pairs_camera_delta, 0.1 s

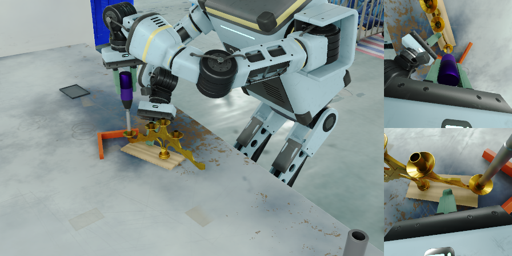R -130 41 1289, -20 95 -26, -96 -13 24, 0. L -193 -116 1222, 0 88 47, -92 18 -35, 36. Base. Camera 1442, 1 -88 -48

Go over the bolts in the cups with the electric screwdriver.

R: position x=+0 y=+0 z=+0 grip=+1 | L: position x=+0 y=+0 z=+0 rotation rx=+0.1 ry=+0.0 rz=-0.2 grip=-35 | base forward=+0 left=+0 turn_left=+0.0
